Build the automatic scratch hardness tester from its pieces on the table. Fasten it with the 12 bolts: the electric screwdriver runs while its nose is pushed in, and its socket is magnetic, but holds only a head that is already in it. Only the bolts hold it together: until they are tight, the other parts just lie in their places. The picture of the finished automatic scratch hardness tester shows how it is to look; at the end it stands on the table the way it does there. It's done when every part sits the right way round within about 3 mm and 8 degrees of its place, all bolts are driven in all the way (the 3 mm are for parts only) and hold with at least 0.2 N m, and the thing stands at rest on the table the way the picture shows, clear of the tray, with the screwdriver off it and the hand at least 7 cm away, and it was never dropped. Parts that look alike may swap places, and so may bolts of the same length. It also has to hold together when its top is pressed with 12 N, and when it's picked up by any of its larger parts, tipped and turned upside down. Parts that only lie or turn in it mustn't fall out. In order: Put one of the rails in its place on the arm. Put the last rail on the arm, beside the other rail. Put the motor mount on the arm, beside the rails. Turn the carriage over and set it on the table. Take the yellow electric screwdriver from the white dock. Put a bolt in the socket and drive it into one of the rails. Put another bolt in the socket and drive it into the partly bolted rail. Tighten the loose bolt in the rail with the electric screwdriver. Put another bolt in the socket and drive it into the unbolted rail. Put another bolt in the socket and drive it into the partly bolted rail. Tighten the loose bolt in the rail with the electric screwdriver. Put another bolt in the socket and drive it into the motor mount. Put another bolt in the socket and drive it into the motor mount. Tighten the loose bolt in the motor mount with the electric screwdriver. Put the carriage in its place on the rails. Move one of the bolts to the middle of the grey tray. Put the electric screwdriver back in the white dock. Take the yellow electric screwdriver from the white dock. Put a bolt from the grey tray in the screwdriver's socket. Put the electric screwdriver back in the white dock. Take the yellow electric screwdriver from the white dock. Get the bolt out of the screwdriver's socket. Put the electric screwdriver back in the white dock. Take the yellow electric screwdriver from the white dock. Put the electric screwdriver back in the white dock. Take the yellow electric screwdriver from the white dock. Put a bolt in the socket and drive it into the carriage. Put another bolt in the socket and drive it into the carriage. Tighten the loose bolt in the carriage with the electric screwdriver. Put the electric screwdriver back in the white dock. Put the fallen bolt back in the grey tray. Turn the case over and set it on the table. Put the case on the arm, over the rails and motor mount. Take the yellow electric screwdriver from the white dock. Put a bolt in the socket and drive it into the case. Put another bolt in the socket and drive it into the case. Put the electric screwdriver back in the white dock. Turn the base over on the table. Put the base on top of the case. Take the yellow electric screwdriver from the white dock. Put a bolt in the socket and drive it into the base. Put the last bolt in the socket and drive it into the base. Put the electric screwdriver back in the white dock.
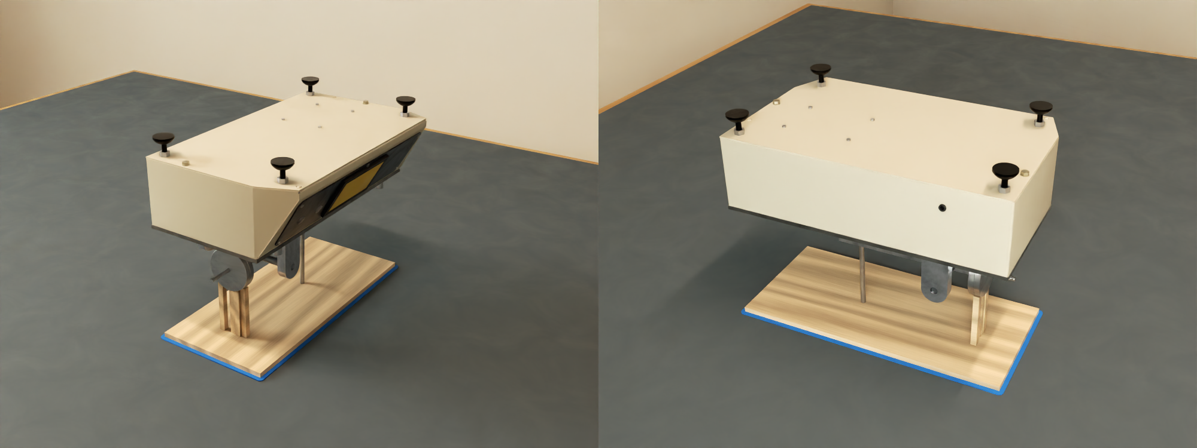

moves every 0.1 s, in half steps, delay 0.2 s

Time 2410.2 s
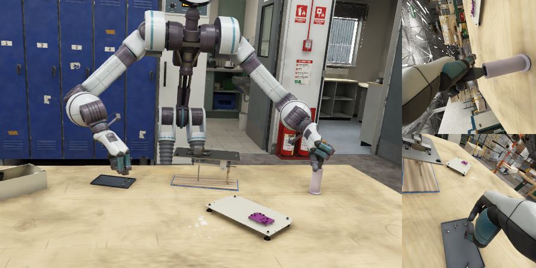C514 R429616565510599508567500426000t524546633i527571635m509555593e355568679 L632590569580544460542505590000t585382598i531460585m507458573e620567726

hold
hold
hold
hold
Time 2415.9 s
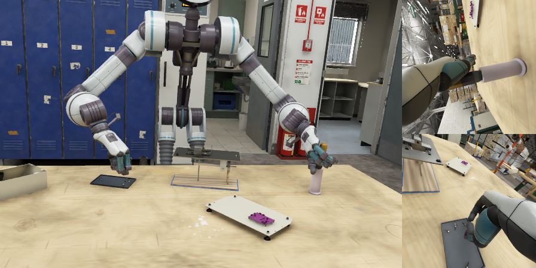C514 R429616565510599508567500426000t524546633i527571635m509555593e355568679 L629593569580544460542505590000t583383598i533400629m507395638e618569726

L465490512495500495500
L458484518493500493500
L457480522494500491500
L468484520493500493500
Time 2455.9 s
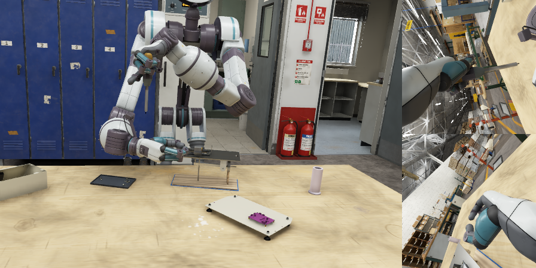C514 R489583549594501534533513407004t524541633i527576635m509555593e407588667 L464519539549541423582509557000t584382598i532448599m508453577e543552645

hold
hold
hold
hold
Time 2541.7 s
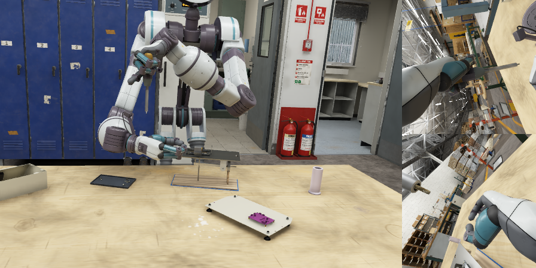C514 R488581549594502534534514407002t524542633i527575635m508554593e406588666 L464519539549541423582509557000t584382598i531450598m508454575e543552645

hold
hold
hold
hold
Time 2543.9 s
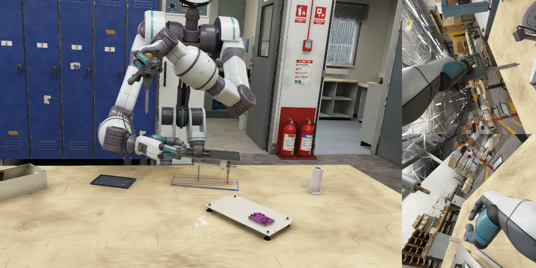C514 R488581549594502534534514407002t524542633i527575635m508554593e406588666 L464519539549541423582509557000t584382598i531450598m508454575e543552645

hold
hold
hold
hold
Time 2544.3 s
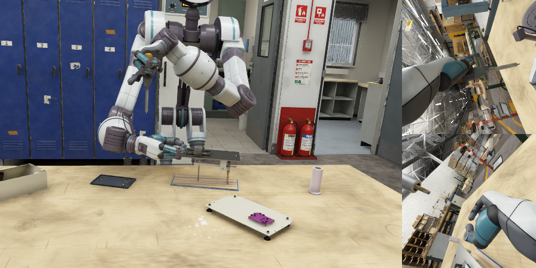C514 R488581549594502534534514407002t524542633i527575635m508554593e406588666 L464519539549541423582509557000t584382598i531450598m508454575e543552645

hold
hold
hold
hold
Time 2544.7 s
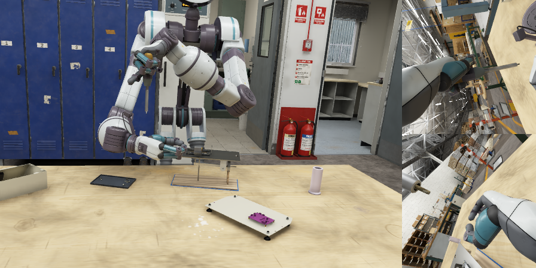C514 R488581549594502534534514407002t524542633i527575635m508554593e406588666 L464519539549541423582509557000t584382598i531450598m508454575e543552645

hold
hold
hold
hold
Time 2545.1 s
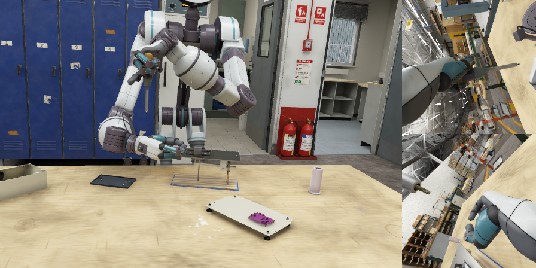C514 R488581549594502534534514407002t524542633i527575635m508554593e406588666 L464519539549541423582509557000t584382598i531450598m508454575e543552645

hold
hold
hold
hold
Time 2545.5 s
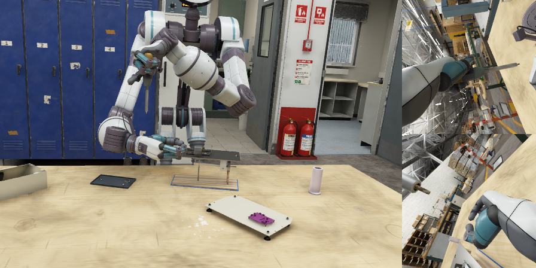C514 R488581549594502534534514407002t524542633i527575635m508554593e406588666 L464519539549541423582509557000t584382598i531450598m508454575e543552645

hold
hold
hold
hold
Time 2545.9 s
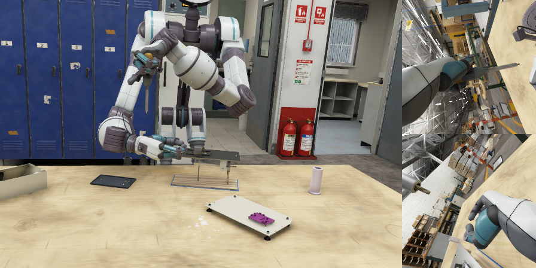C514 R488581549594502534534514407002t524542633i527575635m508554593e406588666 L464519539549541423582509557000t584382598i531450598m508454575e543552645

hold
hold
hold
hold
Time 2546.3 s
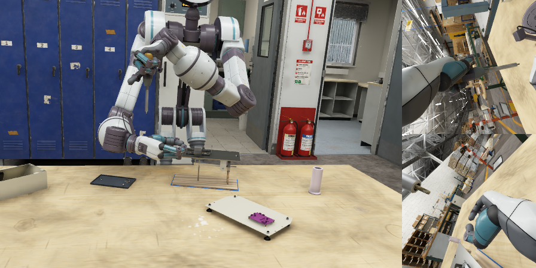C514 R488581549594502534534514407002t524542633i527575635m508554593e406588666 L464519539549541423582509557000t584382598i531450598m508454575e543552645

hold
hold
hold
hold
hold
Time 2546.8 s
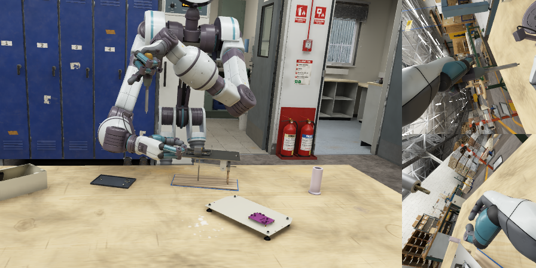C514 R488581549594502534534514407002t524542633i527575635m508554593e406588666 L464519539549541423582509557000t584382598i531450598m508454575e543552645

hold
hold
hold
hold
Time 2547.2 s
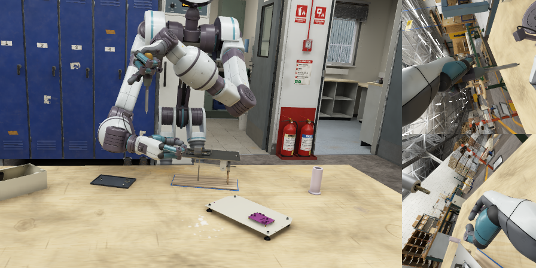C514 R488581549594502534534514407002t524542633i527575635m508554593e406588666 L464519539549541423582509557000t584382598i531450598m508454575e543552645

hold
hold
hold
hold
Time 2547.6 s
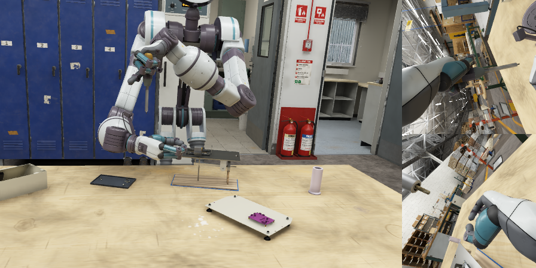C514 R488581549594502534534514407002t524542633i527575635m508554593e406588666 L464519539549541423582509557000t584382598i531450598m508454575e543552645

hold
hold
hold
hold
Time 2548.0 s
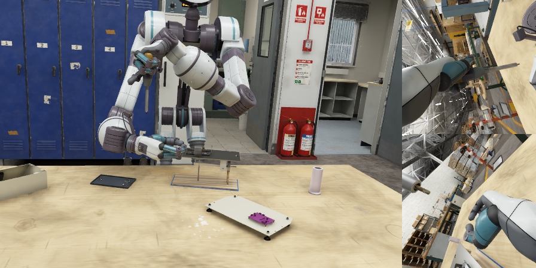C514 R488581549594502534534514407002t524542633i527575635m508554593e406588666 L464519539549541423582509557000t584382598i531450598m508454575e543552645

hold
hold
hold
hold
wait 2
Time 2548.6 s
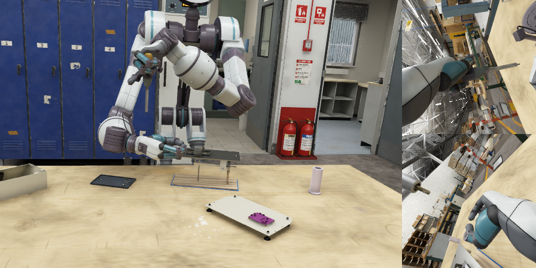C514 R488581549594502534534514407002t524542633i527575635m508554593e406588666 L464519539549541423582509557000t584382598i531450598m508454575e543552645

hold
hold
hold
hold
hold
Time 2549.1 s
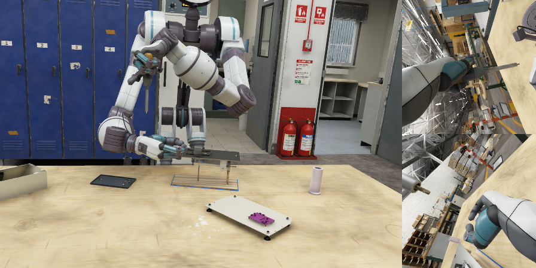C514 R488581549594502534534514407002t524542633i527575635m508554593e406588666 L464519539549541423582509557000t584382598i531450598m508454575e543552645

hold
hold
hold
hold
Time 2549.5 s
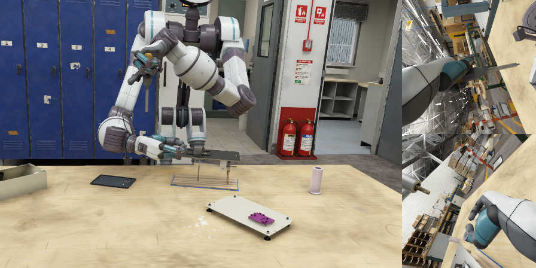C514 R488581549594502534534514407002t524542633i527575635m508554593e406588666 L464519539549541423582509557000t584382598i531450598m508454575e543552645

hold
hold
hold
hold
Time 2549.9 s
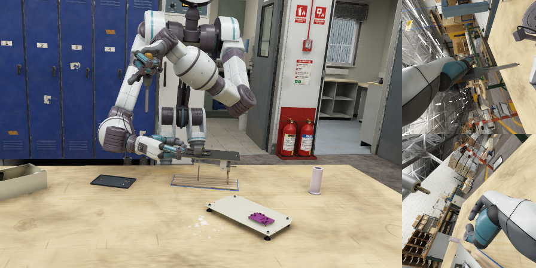C514 R488581549594502534534514407002t524542633i527575635m508554593e406588666 L464519539549541423582509557000t584382598i531450598m508454575e543552645

hold
hold
hold
hold
hold
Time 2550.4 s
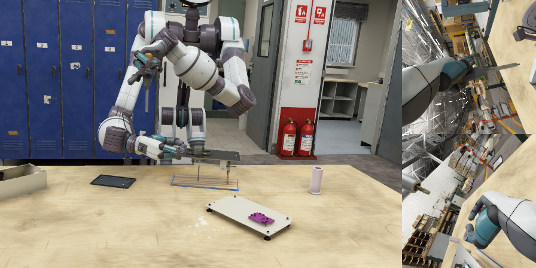C514 R488581549594502534534514407002t524542633i527575635m508554593e406588666 L464519539549541423582509557000t584382598i531450598m508454575e543552645

hold
hold
hold
hold
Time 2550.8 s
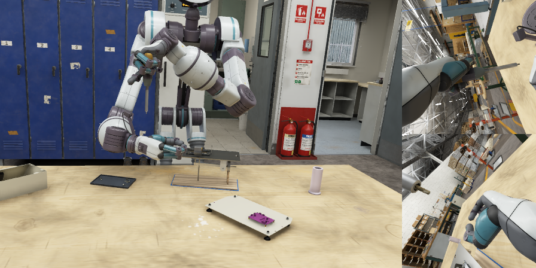C514 R488581549594502534534514407002t524542633i527575635m508554593e406588666 L464519539549541423582509557000t584382598i531450598m508454575e543552645

hold
hold
hold
hold
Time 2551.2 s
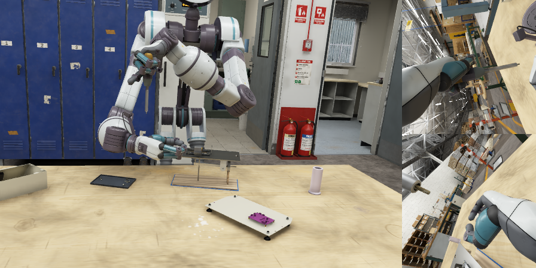C514 R488581549594502534534514407002t524542633i527575635m508554593e406588666 L464519539549541423582509557000t584382598i531450598m508454575e543552645

hold
hold
hold
hold
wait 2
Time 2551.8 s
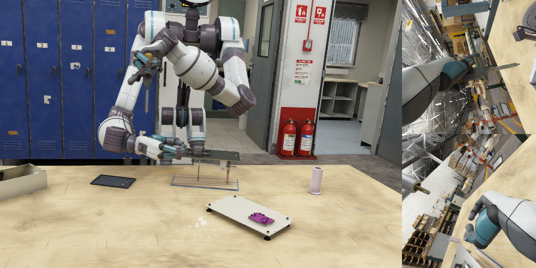C514 R488581549594502534534514407002t524542633i527575635m508554593e406588666 L464519539549541423582509557000t584382598i531450598m508454575e543552645

hold
hold
hold
hold
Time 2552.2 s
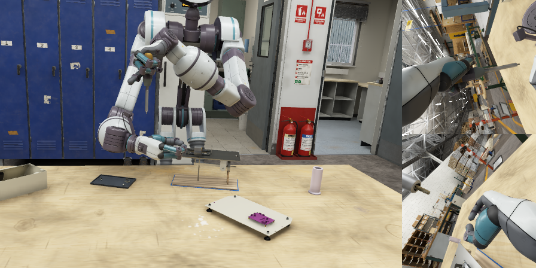C514 R488581549594502534534514407002t524542633i527575635m508554593e406588666 L464519539549541423582509557000t584382598i531450598m508454575e543552645

hold
hold
hold
hold
hold
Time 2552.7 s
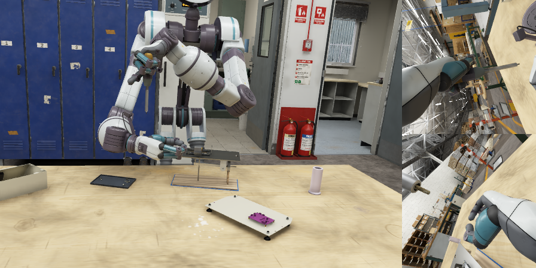C514 R488581549594502534534514407002t524542633i527575635m508554593e406588666 L464519539549541423582509557000t584382598i531450598m508454575e543552645

hold
hold
hold
hold
